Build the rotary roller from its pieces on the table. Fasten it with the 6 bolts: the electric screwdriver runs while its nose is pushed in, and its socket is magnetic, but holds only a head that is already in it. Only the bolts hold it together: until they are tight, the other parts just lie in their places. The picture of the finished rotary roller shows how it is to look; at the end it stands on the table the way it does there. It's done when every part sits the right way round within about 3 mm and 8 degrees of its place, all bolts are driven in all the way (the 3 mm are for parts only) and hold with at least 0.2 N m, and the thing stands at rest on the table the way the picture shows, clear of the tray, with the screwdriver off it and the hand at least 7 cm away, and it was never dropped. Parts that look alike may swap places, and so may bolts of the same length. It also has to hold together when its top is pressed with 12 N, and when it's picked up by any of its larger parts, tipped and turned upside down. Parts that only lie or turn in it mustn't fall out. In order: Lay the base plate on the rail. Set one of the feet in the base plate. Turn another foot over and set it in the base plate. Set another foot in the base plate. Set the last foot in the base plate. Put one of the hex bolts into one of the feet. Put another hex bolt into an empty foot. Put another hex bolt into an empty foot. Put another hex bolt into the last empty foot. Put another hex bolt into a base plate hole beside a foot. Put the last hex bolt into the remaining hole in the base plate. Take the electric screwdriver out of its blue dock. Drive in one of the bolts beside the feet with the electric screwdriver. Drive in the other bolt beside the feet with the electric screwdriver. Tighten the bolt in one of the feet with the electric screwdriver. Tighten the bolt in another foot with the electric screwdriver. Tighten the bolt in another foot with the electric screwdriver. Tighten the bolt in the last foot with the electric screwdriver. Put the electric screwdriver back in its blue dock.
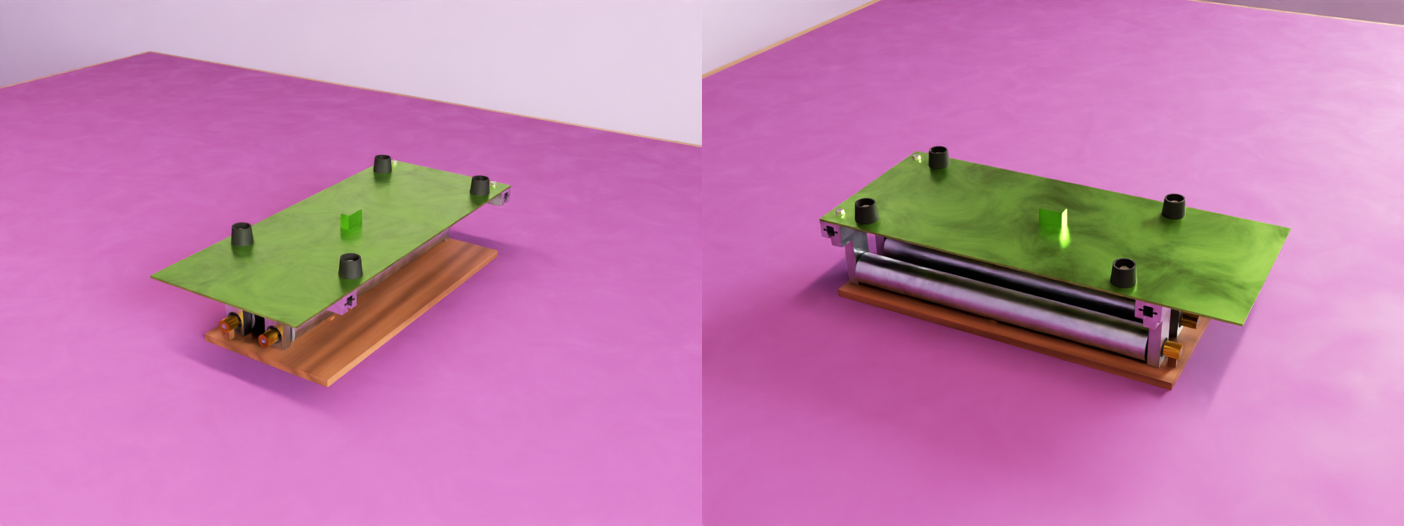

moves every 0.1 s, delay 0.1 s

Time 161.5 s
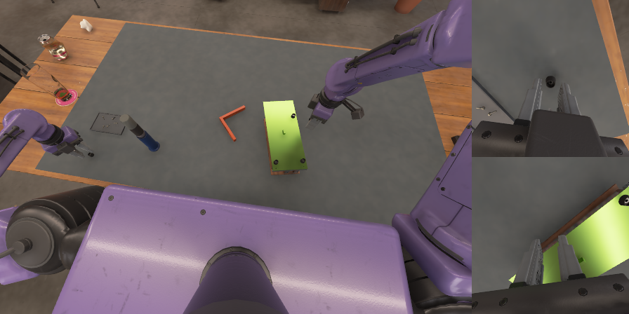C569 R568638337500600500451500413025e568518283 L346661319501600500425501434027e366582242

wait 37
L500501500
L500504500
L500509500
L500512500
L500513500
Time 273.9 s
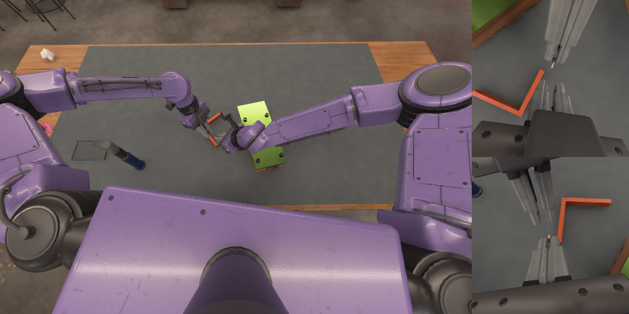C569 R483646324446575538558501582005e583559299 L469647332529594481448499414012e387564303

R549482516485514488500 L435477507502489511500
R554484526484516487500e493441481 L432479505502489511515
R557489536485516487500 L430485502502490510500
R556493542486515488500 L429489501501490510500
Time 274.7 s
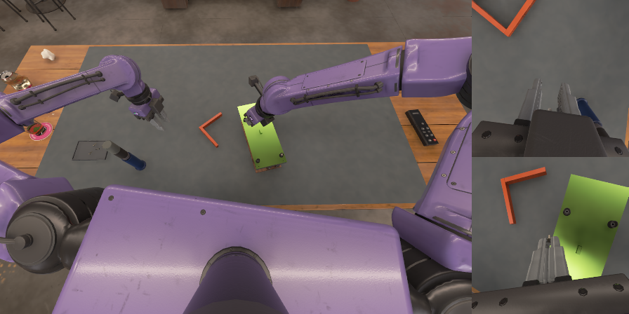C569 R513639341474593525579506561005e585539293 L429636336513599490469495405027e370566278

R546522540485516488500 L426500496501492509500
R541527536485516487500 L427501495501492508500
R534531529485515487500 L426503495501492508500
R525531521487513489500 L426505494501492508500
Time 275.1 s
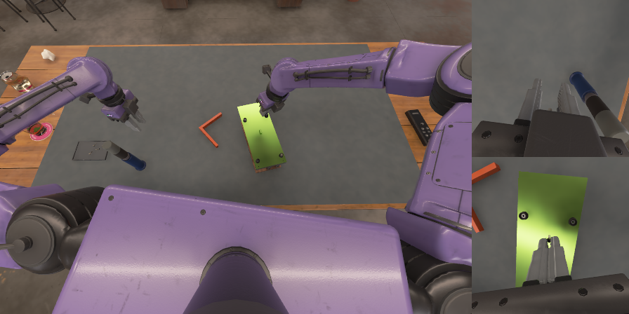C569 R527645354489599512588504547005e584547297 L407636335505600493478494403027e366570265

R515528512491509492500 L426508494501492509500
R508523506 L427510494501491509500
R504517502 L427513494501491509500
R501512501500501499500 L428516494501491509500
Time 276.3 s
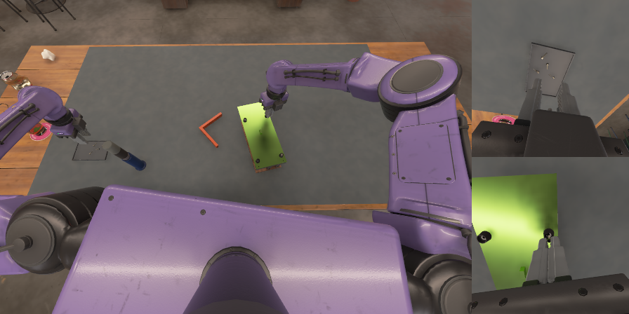C569 R534657359500600501594500535005e575558302 L346656331480598495510496401027e365575255

L480547499502493508500
L488538500502496506500
L494527500
L497516500501499502500
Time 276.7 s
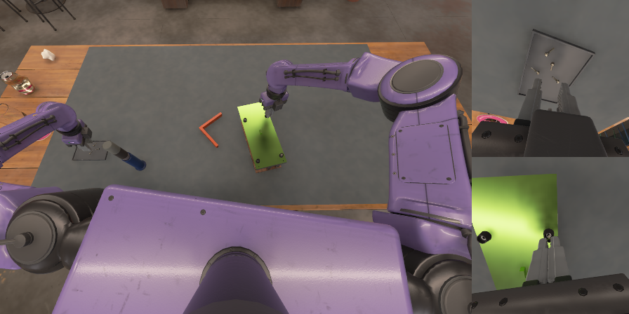C569 R534657359500600501594500535005e575558302 L338671330472596494519499402027e366573265

hold
hold
L500501500
hold
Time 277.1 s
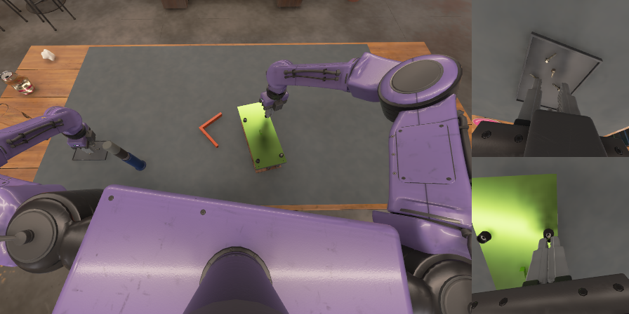C569 R534657359500600501594500535005e575558302 L337675330470595494520501402027e367572268

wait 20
R500499500
R499498500
R499497500
R499498500
R499500500
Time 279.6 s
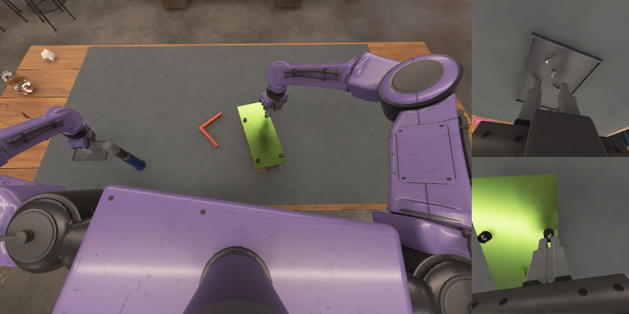C569 R534657359500600501594500535005e575558302 L337675330470595495520501402027e367572268

R500502500
R500503500
hold
R500502500
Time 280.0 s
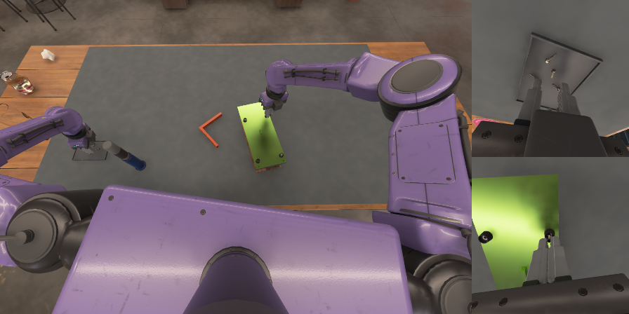C569 R533657359500600501594500535005e575558302 L337675330470595495520501402027e367572268

hold
hold
hold
hold
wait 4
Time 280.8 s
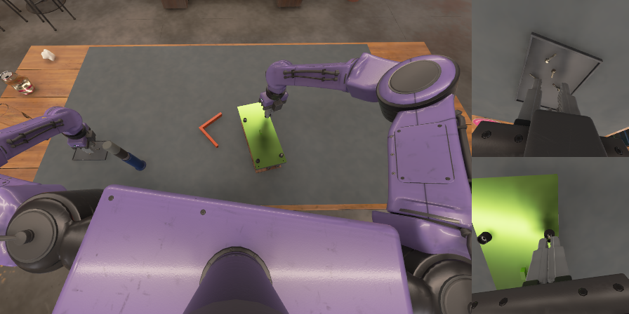C569 R533658360500600501594500535005e575559302 L337675330470595495520501402027e367572268

hold
hold
hold
hold
hold
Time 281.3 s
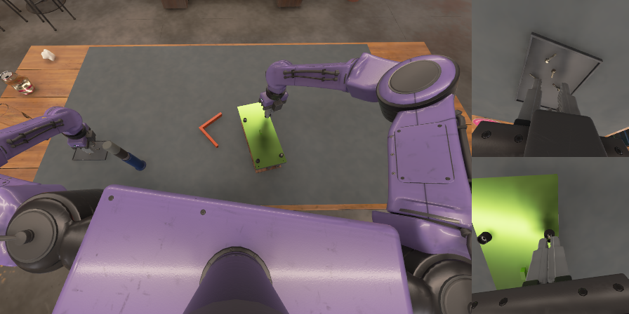C569 R533658360500600501594500535005e575559302 L337675331470595495520501402027e367572268

hold
hold
hold
hold
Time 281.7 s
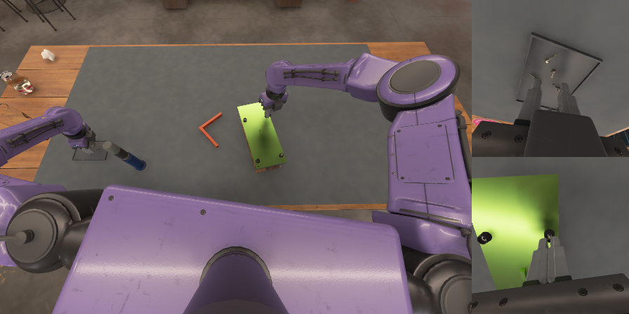C569 R533658360500600501594500535005e575559302 L337675331470595495520501402027e367572268

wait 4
R500501500
R500502500
R500503500
R500504500
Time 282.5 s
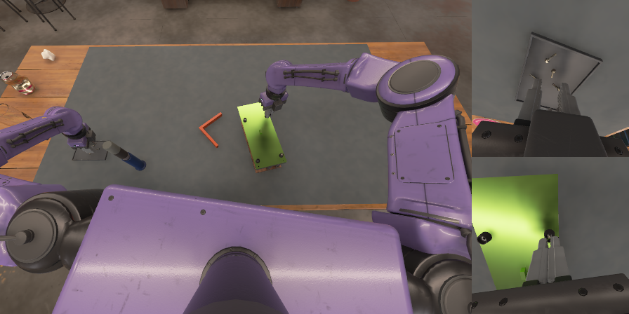C569 R533658360500600501594500535005e575559302 L337675331470595495520501402027e367572268

R500504500
hold
R500503500
hold
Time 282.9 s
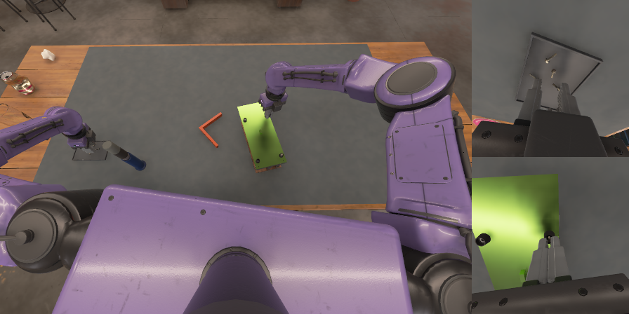C569 R533659360500600501594500535005e574559302 L337675330470595495520501402027e367572268

R501502500
hold
hold
hold
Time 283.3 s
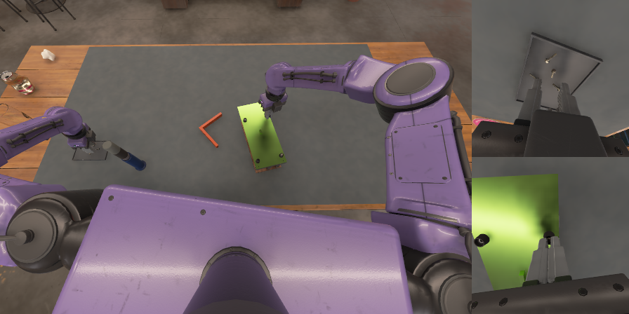C569 R533660360500600501594500535005e574560302 L337675330470595495520501402027e367572268

hold
hold
R500500500
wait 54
L500500500500500500483
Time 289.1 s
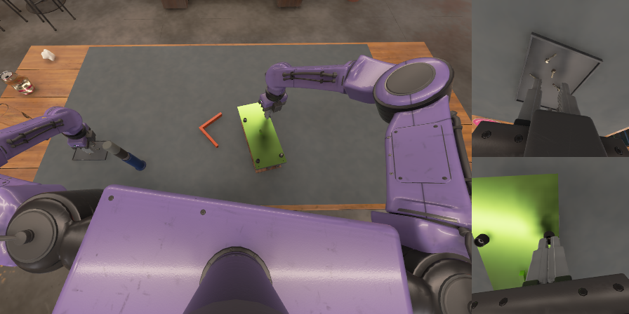C569 R533660360500600501594500535005e574560302 L337675330470595495520501402027e367572268

L500502499
R500500499 L500505499
L500508499
R501500500500500500514 L500510499
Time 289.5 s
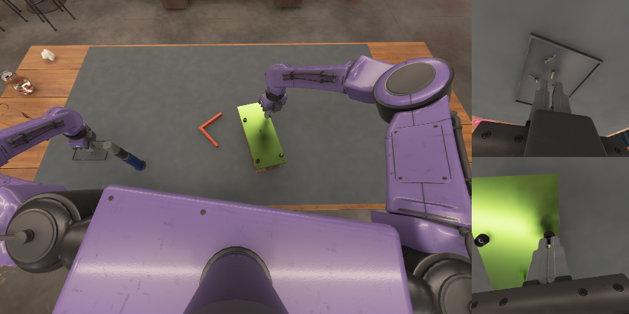C569 R533660359500600501594500535005e574560302 L337676330470595495520501402009e367572268

R501500500500500500507 L501509499
L501507499
L500504499
L500502500
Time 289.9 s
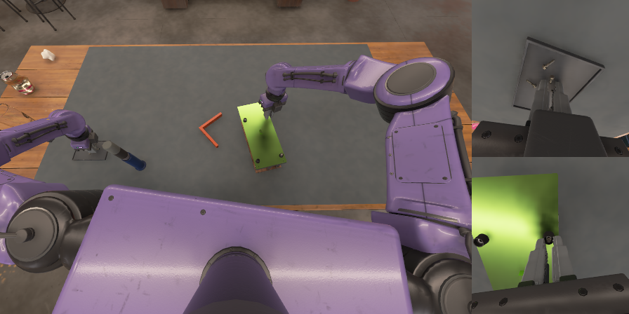C569 R534660359500600501594500535012e574560302 L337678330470595494520500402009e367572271

hold
hold
hold
L500501500500500500491
hold
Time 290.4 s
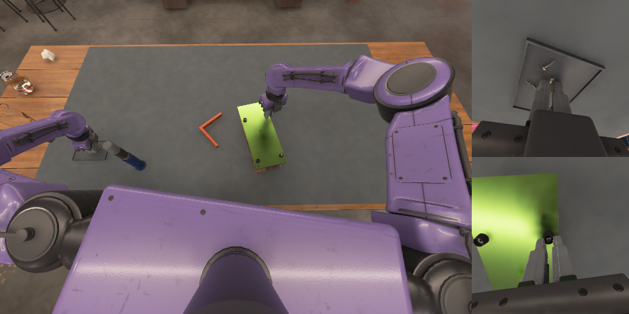C569 R534660360500600501594500535012e574560302 L337679330470595495520501402009e367572271

hold
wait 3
R499499500
R499495500
R499489500
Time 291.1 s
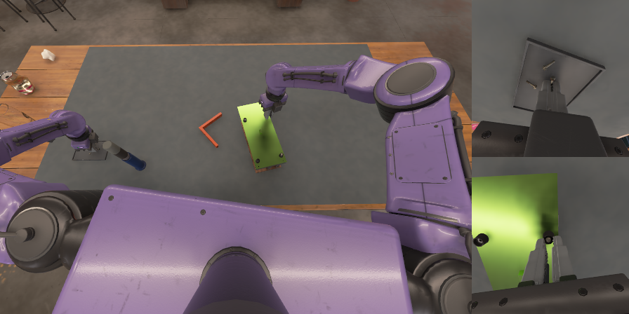C569 R534660360500600501594500535012e574560302 L337679330470595495520501402002e367572271

R500479500
R501471500
R501469500
R500473499
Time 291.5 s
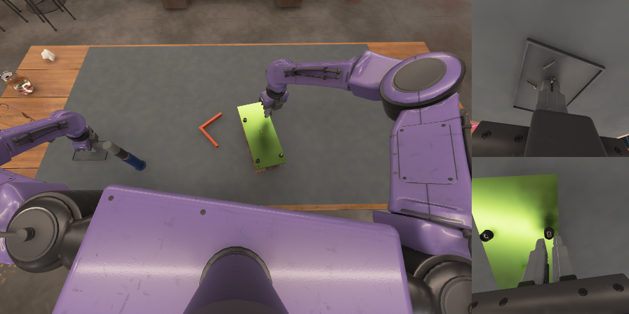C569 R533655360500600501594500535012e575556301 L337679330470595495520501402002e367572271

R499482499
hold
hold
hold
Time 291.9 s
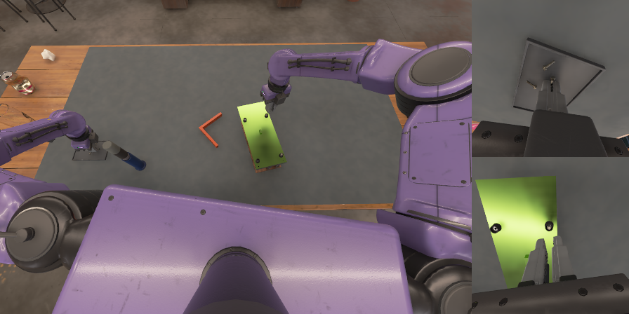C569 R533648359500600501594500535012e576552300 L337679330470595495520501402002e367572271

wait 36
R500499500 L500500500
R499495499501499501500 L500496500
R497488498502498502506 L500490501500501499500
R491478492506494505500e518484490 L502481507500503497500
R483470484510490508497 L505473515499506494500
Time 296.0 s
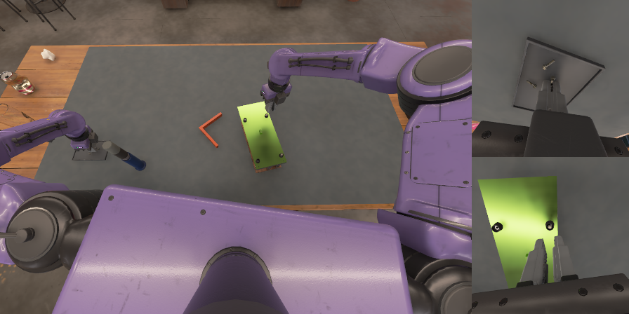C569 R533647359499600502593500536018e577551299 L337678330470595494520500402002e367572270

R472468472514486512500 L514469526498510490500
R463470462516483514500 L525469534497514487500
R456478455516483514500 L541474536497515486500
R452485451516483513500 L554480532497515487500
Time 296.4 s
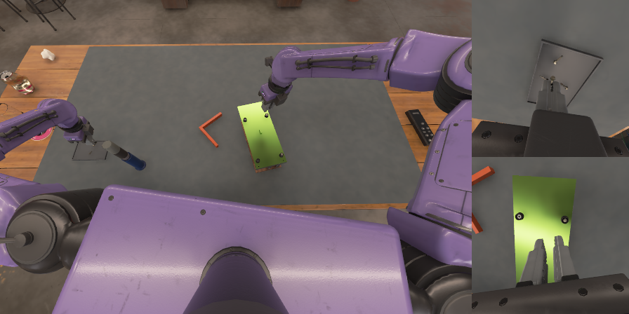C569 R527637353489598514588504547015e585542295 L340669336478597495511498401002e367571270

R449492449515485513500e500477489 L564486526498513488500
R448497449514485512500 L569489519498512489500
R445502449514485512500e483487500 L573492515498511489500
R444508451514484513500 L576494512498510490500
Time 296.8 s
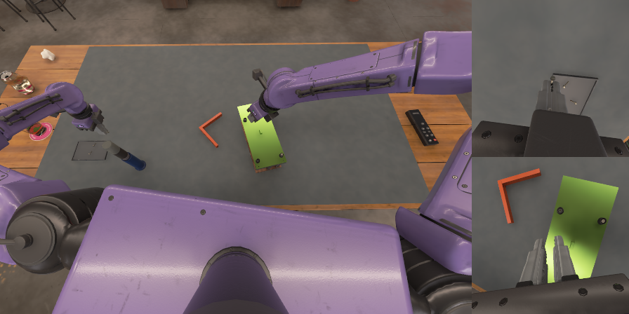C569 R512634338473592527578505562015e586535290 L358664345490599495496494400002e369569275

R443516457515482514500e497533517 L577496509498509491500
R444521467515482515500 L577496505498509491500
R449524481515484514500 L577495503499508492500
R457524494512488512500 L576494502499508492500
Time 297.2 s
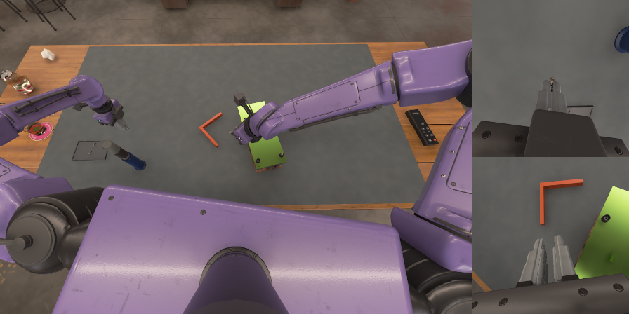C569 R495638325456583534565503576015e583539294 L381662348499600493484493401002e371567279

R469521501509493508500 L576493501499508492500
R480516505 L575494499498508491500
L574494498498508491500
L574495496498508492500
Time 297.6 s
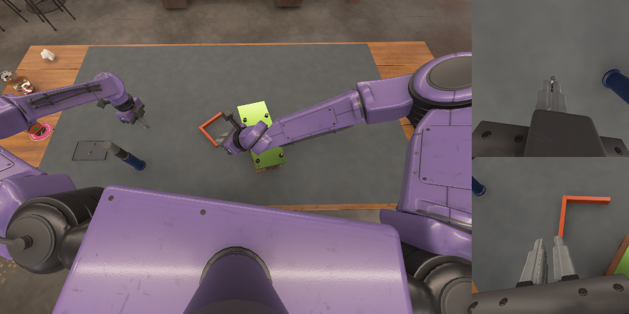C569 R483645323445575537557501582015e583556299 L404660348506599492476494403002e373565285

L574494495499508492500e517494526
L575494493499508492500
L574493490499509492500
L574492487498509491500
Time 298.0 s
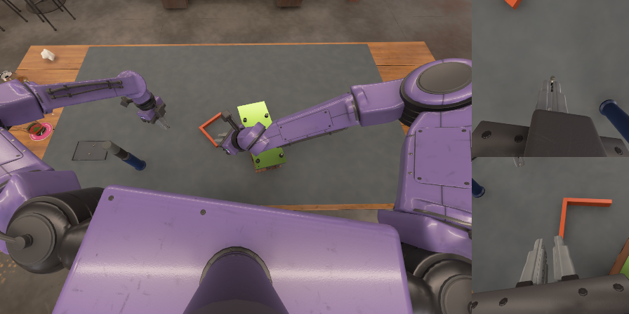C569 R482646324444574538557501582015e582558299 L426659347513599489467494406002e378562293

L573491484498509491500e520498523
L573490481498509491500
R500500500 L572489476498510490500
R500500500 L569489472498510490500
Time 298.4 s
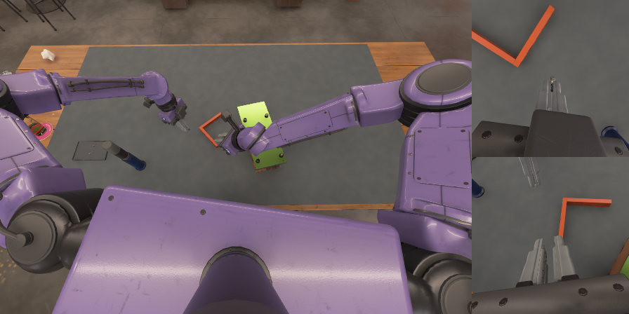C569 R482646324444574538557500582015e582559299 L449656342521597486457496410002e385561301

L563486471498510490500
L554484472499508491500e514498512
L540485477499506494500
L526488483499504496500
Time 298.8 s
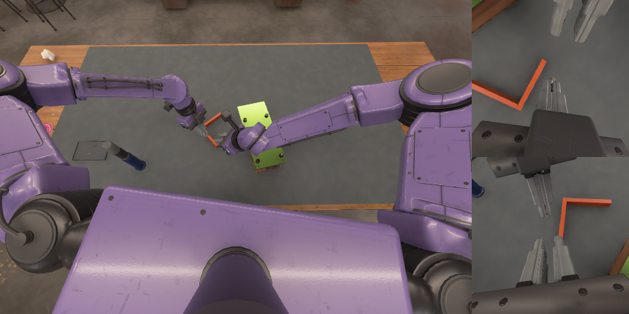C569 R482646324444574538557500582015e582559299 L468653334528594481448498415002e391560306

L514493490
hold
L502498499500500499500
hold
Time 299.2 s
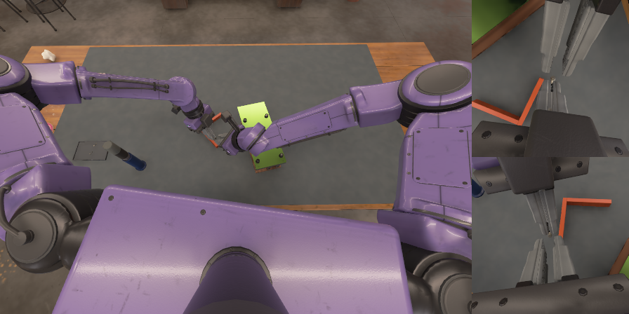C569 R482647324444574538557500582015e582559300 L475650330531593479445499416002e393560308

hold
hold
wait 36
R499502501
R498504502
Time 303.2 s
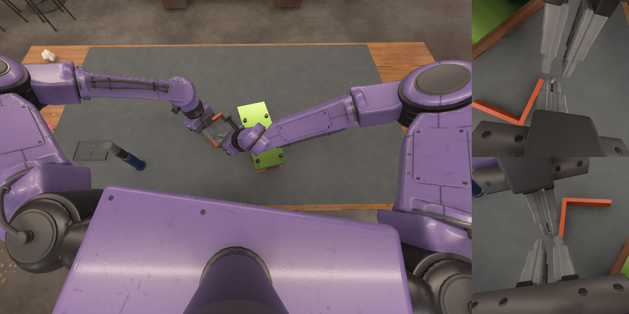C569 R482647324444574538557500582015e582559300 L475650329531593479445500416002e393560307

R497505502
R496505502
R497504502
R497503502
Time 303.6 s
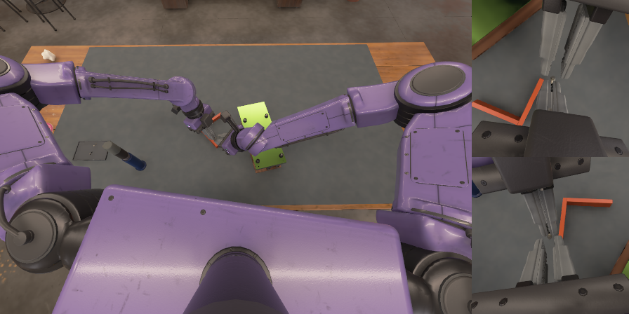C569 R482648324444574538557500582015e582560300 L475650329531593479445500416002e393560307

hold
hold
hold
R500500500500500500486
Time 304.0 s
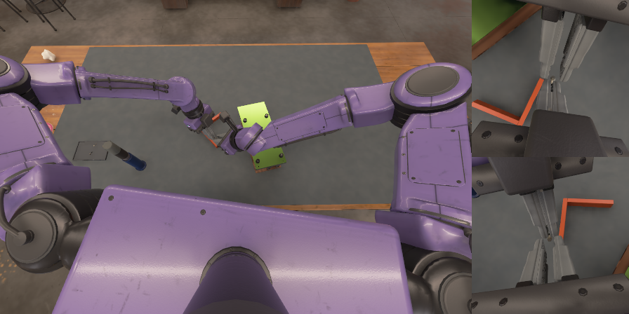C569 R481649325444574538557500582015e581561300 L475650329531593479445500416002e393560307

hold
hold
hold
hold
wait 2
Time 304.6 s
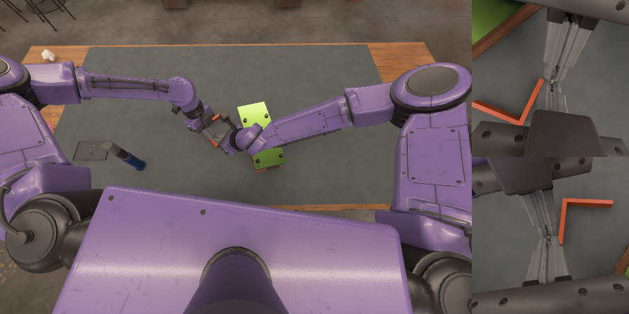C569 R481649325444574538557500582005e581561300 L475650329531593479445500416002e393560307

hold
hold
R500500500 L500500500
hold
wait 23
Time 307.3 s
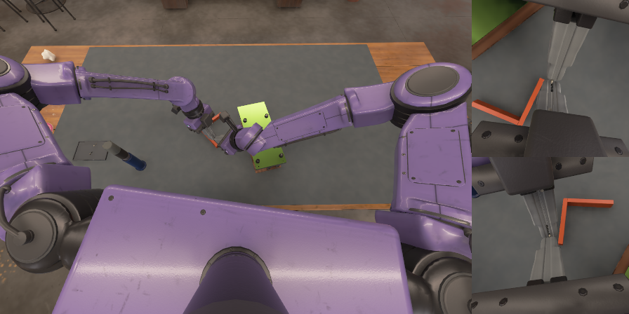C569 R481649325444574538557500582000e581561300 L475650330531593479445500416002e393560307

hold
R501498499500500500514
R503494498 L498501501
R506490497 L497502502
R509487495500499500500
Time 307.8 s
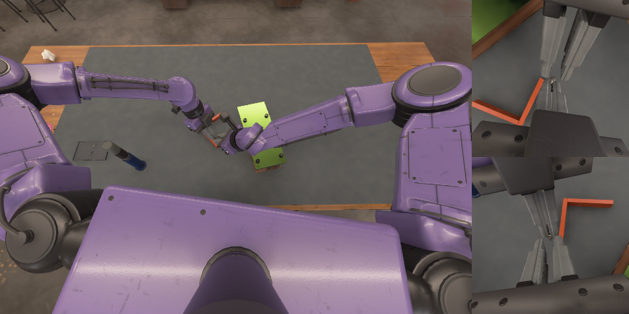C569 R481648324444574538557500582014e581560300 L475650330531593479445500416002e393560307

R508488496 L499501501501499500500
R504495497 L501499500
R500502501 L502497499
R496506502
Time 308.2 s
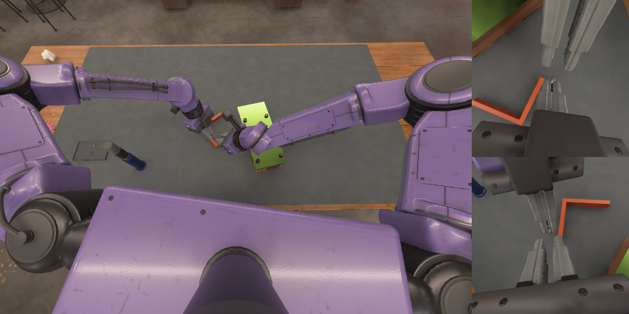C569 R483645323444574538556500583014e583557299 L474651330531593480446500416002e392560307

R496507503
hold
R498502501
hold
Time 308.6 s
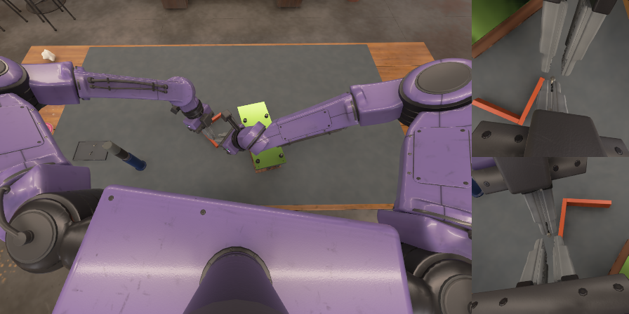C569 R482647324444574538556500583014e582558299 L475650330531593480446501416002e392560307

hold
hold
R500500500
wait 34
R499501500
R497503501
R496504502
R496505503
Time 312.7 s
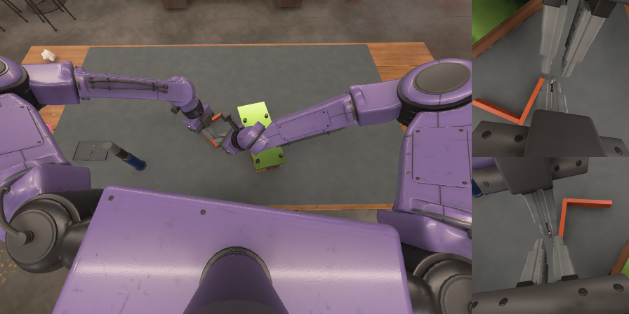C569 R482647324444574538556500583014e582559300 L475650330531593480446501416002e392560307

R497504503
R498504502
hold
R499501501
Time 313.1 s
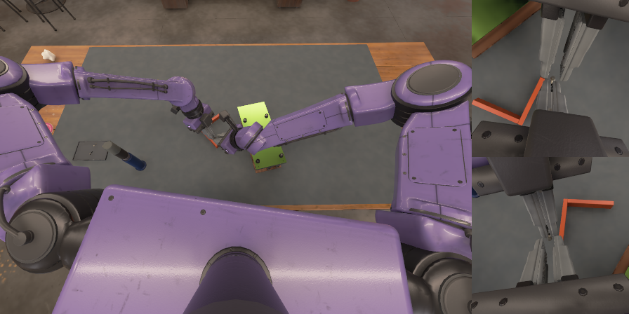C569 R481648325444574537556501583014e580560300 L475650330531593480446501416002e392560307

hold
R500500501500500500486
R500500500
hold
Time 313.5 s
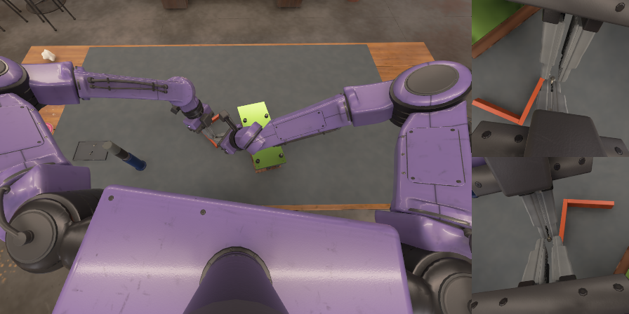C569 R480649326444574537556501583005e580560300 L475650330531593481446501416002e392560307

hold
hold
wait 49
L500500500500500500515
L500500500500500500510
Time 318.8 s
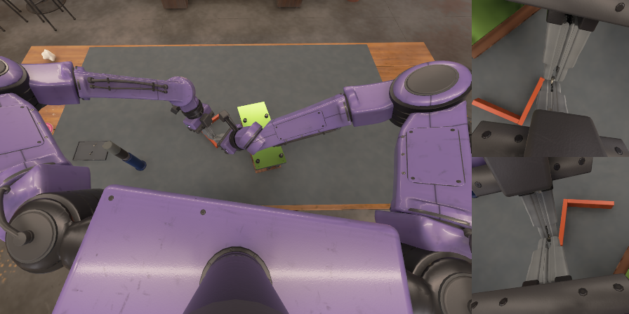C569 R480649325444574538556500583005e580560300 L475650330531593480446501416003e392560307

hold
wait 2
L497499502500499500500
R501498499 L492498504500497500500
R506494497499501499500 L481492507500492500500
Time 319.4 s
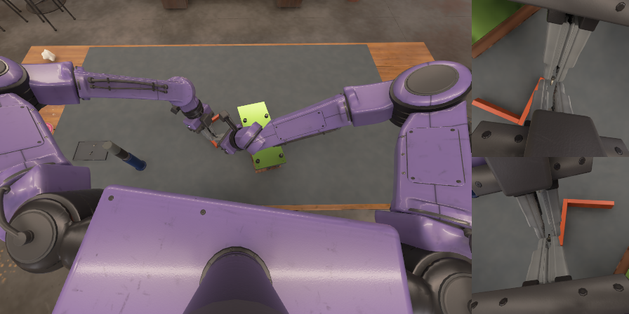C569 R480649325444574537556501583005e580560300 L475650330531593480446501416012e392560307

R512488493497503497500 L469485510500485501500
R523483487493507494500 L456478510500478501500
R534481482488511490500e501449488 L446474509499474501500
R547484477484516486500 L439475506499473501500e455509442
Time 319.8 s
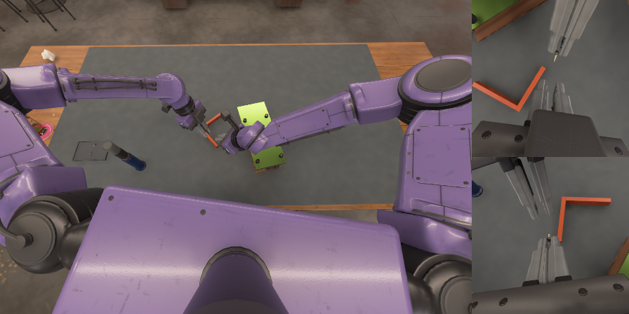C569 R483646324446576537558501581005e581555299 L467647333533593485457500410012e386558301

R556489474480520483500 L435478504499474501515
R562497472478522481500 L432484501499475501500
R564505471477523481500e492455479 L430488499499477501500
R561515471476524480500 L429492499499478501500
